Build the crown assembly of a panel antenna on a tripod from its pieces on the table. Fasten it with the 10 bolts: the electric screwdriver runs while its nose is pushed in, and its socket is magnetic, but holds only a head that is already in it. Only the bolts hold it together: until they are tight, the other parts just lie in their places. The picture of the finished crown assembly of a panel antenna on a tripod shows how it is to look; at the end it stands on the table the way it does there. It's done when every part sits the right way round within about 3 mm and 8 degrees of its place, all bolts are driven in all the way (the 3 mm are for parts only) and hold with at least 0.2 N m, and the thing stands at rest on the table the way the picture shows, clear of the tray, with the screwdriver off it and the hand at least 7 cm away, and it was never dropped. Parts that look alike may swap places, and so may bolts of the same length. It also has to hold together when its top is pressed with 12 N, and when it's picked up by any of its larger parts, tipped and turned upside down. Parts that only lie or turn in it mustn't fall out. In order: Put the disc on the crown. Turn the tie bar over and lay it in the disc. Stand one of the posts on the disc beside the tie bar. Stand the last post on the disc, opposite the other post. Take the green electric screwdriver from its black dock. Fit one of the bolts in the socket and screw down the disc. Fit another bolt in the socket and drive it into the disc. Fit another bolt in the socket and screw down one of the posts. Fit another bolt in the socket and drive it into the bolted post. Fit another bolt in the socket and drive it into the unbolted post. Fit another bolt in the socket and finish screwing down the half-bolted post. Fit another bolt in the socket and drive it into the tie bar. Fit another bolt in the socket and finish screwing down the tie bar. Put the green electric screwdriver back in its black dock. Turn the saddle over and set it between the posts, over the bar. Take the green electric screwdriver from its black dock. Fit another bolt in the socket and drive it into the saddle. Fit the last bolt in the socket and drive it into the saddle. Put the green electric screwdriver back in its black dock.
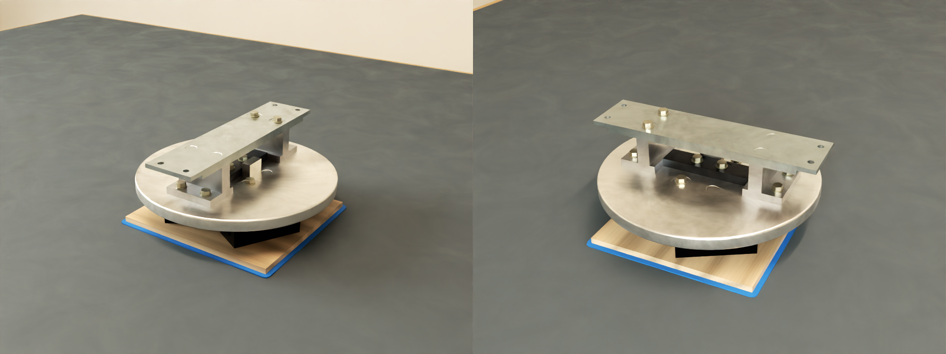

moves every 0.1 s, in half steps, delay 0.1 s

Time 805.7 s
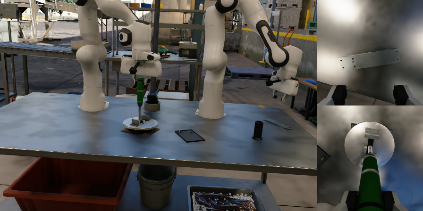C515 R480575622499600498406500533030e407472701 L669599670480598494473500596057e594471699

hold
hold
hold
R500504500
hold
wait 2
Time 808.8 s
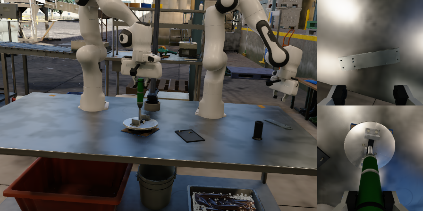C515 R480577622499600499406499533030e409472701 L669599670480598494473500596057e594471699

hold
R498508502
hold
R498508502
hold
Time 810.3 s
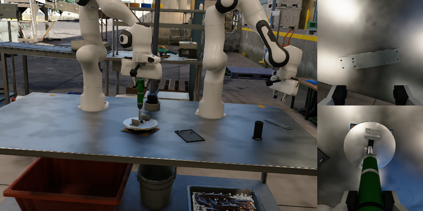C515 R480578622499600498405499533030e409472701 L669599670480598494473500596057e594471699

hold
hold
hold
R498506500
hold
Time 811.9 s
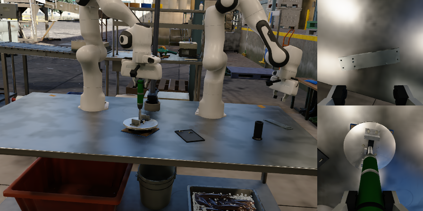C515 R480578622499600499405499533030e410472700 L669599670480598494473500596057e594471699

hold
hold
hold
hold
hold
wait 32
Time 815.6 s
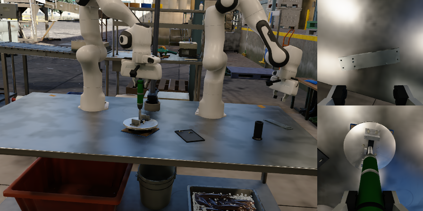C515 R480578622499600499405500533030e410472700 L669599670480598494473500596057e594471699

hold
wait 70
R500506500 L496498498500500502500
R500498502 L485494489501502508500
R500488502 L470488479501504514500
R498474502500498500500 L449482464502508524500
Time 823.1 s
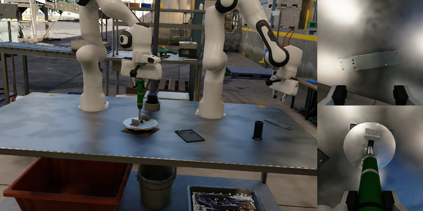C515 R480578622499600498406499533030e409472701 L668599669478597494473499596057e594471699

R500458500500488500500 L430476452501510532500
R502448500500464500500 L417470443501512538500
R504450500500442500500 L414468439500512542500
R504458502502432500500e472500500 L414466437500512544500
R504464504500428500500 L414468437498510546504
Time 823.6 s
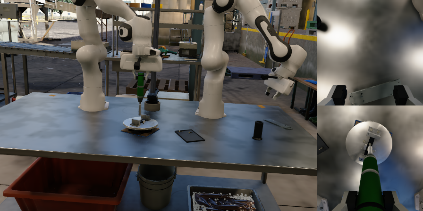C515 R480568622499600498400500508030e404471702 L650592656452587499483492598057e591471698

R502472502500426500500 L414466437498510546500
R502476502500428500500 L415468441496510545500
R502480502500434500500 L411468445496508543497
R502482502500446498500 L409470448495506539500
R502486502500462500500 L405472450497504534500
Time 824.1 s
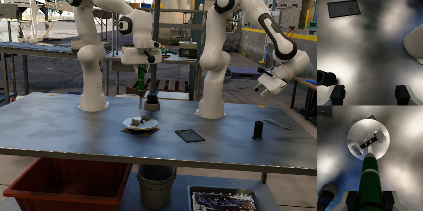C515 R481561623501600498417500445030e398471702 L627584641423563503496490599061e595472693

R502488500500478500500 L402474452497504532500
R502492502498490500500 L398478455496504528500
R500496500500496498500 L396482457496504522500
L394484461498502518500
R500498500500500500500 L395486465497500516500
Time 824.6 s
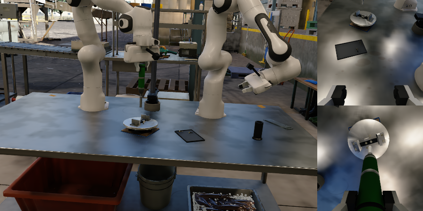C515 R481559623502600498430500429030e397472702 L601577628409542506503492600058e593472690

L395486469497500516500
L395486471497500516504e470498497
L393484471497500514500
L395484471497500514500
L395486475497500514497
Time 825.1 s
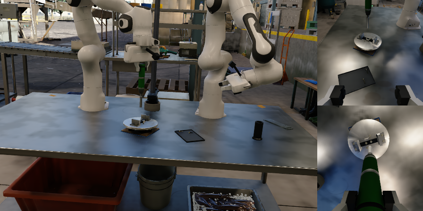C515 R481559623502600498430500429030e397472702 L573573620405529506505494600062e586471689

L394490481499500514500
L393492489499500512500
L394498499497500512500
L392506509497500512500
L393510515499498512500
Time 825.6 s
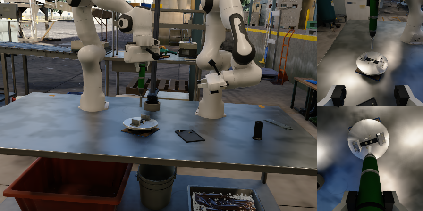C515 R481559623502600498430500429030e397472702 L545571615402518508507497600059e581471689

L393510517499498512500
L393508517499500510500
L391512519499500508500
L393516519499498508500
L403516518499498508500
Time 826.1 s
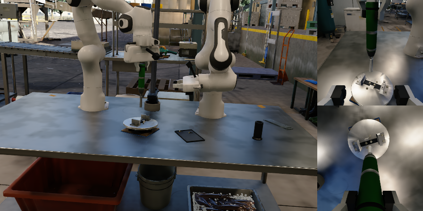C515 R481559623502600498430500429030e397472702 L516573620401508508508499600059e577472685

L421514513
L442508507500500502500
L462504503
L480502500
L492502501
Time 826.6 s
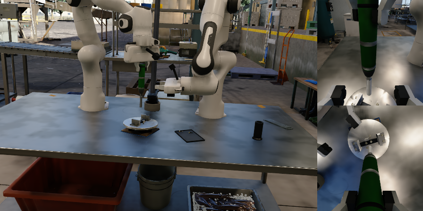C515 R481559623502600498430500429030e397472702 L498576622400503508508500600059e576474678

hold
hold
L500500500
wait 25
L496500500500500500503
L484500501
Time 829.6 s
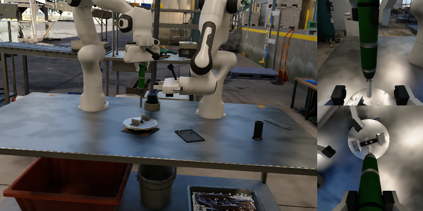C515 R481559623502600498430500429030e397472702 L496576622400504508508500600059e576474678

L468498501500500500497
L450500500
L440502501
L442502503
L454498504500498500500
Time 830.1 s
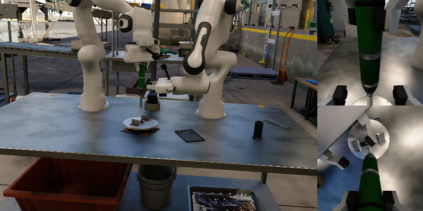C515 R481559623502600498430500429030e397472702 L487576623400503508508500600056e575475675

L466498505
L476500504
L486502499
hold
L498500500
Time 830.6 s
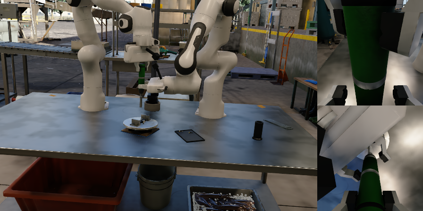C515 R481559623502600498430500429030e397472702 L478576623400503507507500600056e574477672

hold
L500500500500500500460
L500500500500500500460
L500500500500500500460
L500500500500500500460
L500500500500500500470
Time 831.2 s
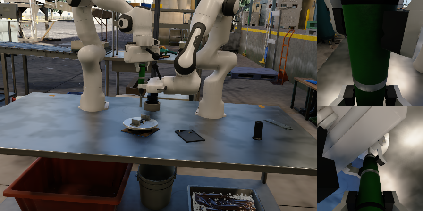C515 R481559623502600498430500429030e397472702 L478576623400503507507500600030e574477672

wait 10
R500500500500498500524
hold
hold
hold
R500496500 L500498500
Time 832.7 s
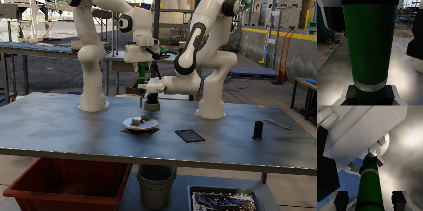C515 R481559623502600498430500428054e397472702 L478576623400503507507500600030e574477672

R498486500e490502497
R498472500
R496456498
R498442498
R498438498
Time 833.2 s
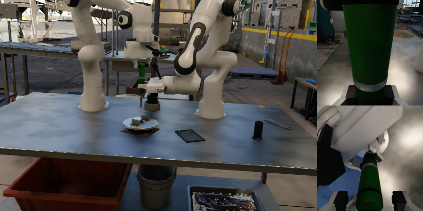C515 R481554623502600498431500428054e394472702 L478576623400503507507500600030e574477672

R502446502
R500460500
R500474500
R500486500
R502494500
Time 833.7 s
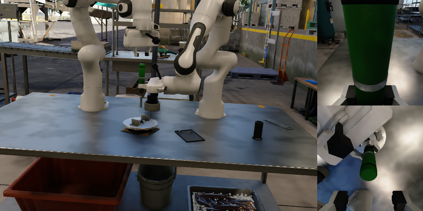C515 R480541623502600498430500428054e391472704 L478576623400503507507500600030e574477672

hold
R500500500
hold
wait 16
R500498500 L502498500
R500492500 L516498499
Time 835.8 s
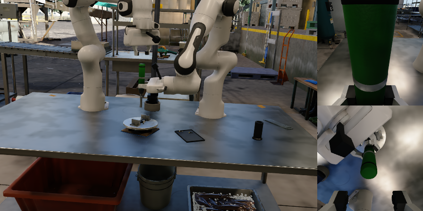C515 R481540623502600498430500428054e391472704 L478576623400503507507500600030e574477672

R500482500e492502497 L534498497
R498472498 L558498495
R492464497 L578496493
R467474487 L592496492
R438488475 L599498489
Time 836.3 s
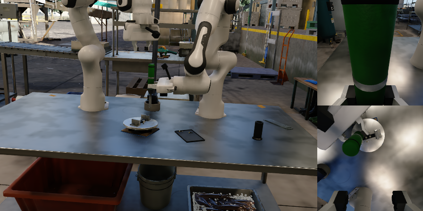C515 R479534622502600498431500428054e390472704 L492575622400504507507500600030e575475677

R421510465 L605494489
R414522461e464508503 L609492489
R412532461502502502500 L610494491
R413532463 L608496491
R415534463e472508504 L608496493
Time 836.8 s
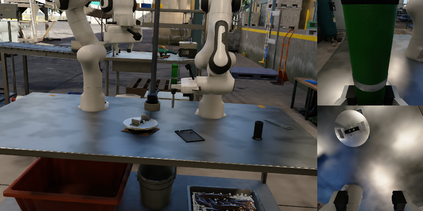C515 R458538613502600499430501428054e381474705 L520574620400504507507500600030e579473683

R412534461 L608498491
R413538463500500502500 L607500489
R411538464 L607500489
R412538461e488504497 L606498491
R416536461 L604496493
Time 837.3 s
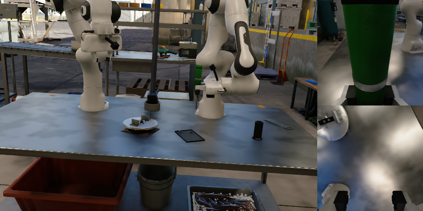C515 R434548603501600500430500428054e376476706 L548574618400504507507500600030e588473681

R416536461 L604500491
R414534461500500502500 L607502487
R418528463e503500488 L607500487
R429520470 L609496489e555518485
R448514480 L607496489
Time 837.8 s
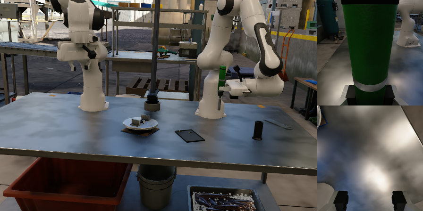C515 R412557593501600500430501428054e376476704 L576573615400504507507500600030e599476676

R469508489 L606498491
R483504493 L604498491
R494502497 L606498493
L608502493
L608506493
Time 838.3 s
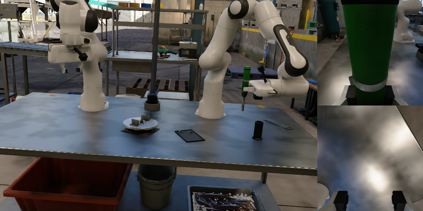C515 R406558591500600500430500428054e376476703 L604573613400504507507499600030e612481673

L594518492
L572530492
L538536495
L514534497
L500532498e518516494
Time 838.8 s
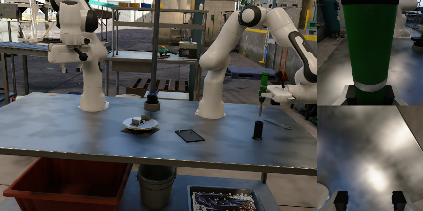C515 R406558591500600500430500428054e376476703 L622579612400503507507499600030e625491668

L500532500
L500538500
L500546500
L500550500
L500548498500500498500
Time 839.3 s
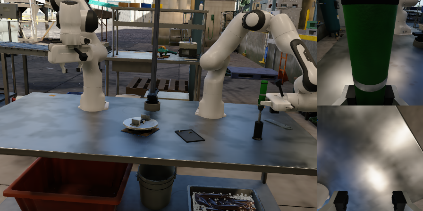C515 R406558591500600500430500428054e376476703 L622590612400503507507500600030e630496665

L502548498
L502548498
L502540500
L498528500
L498518500
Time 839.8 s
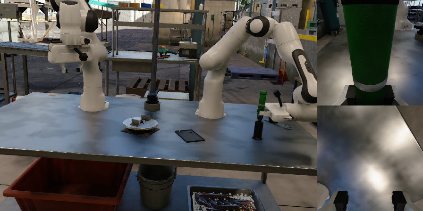C515 R406558591500600500430500428054e376476703 L623601611400504507507500600030e634503661

L498514500
L500508500
L500506500
L500504500
L500504500
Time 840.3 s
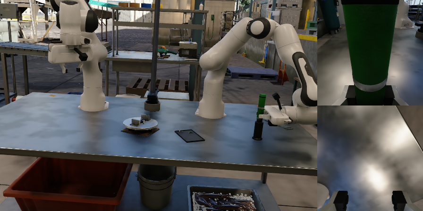C515 R406558591500600500430500428054e376476703 L623605611400504507507500600030e635505660

hold
L498500500
L498502500
hold
hold
hold
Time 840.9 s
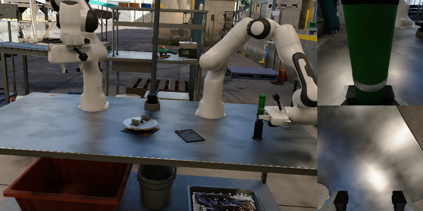C515 R406558591500600500430500428054e376476703 L623606611400504507507500600030e635506660

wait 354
Re516494501
Re539488505
Re549484506
Re547486504
Re543490504
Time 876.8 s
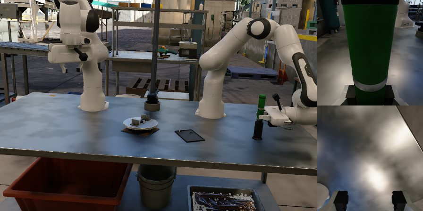C515 R406558591500600500430500428054e382474704 L623606611400504507507499600030e635506660

Re538492503
hold
hold
hold
R500500500
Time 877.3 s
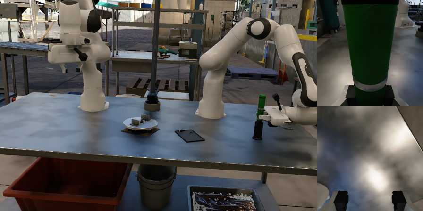C515 R406558591500600500430500428054e389472705 L623606611400504507507500600030e635506660

hold
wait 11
L498500500500500502526
hold
hold
hold
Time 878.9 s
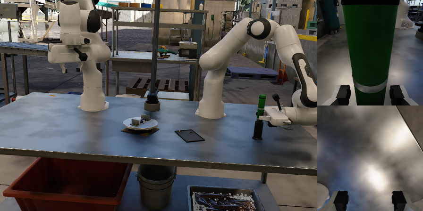C515 R406558591500600500430500428054e389472705 L622606611400504507507499600055e635506659

L502500500
L510500499
L520500500
L536500501
L552500503495500494500
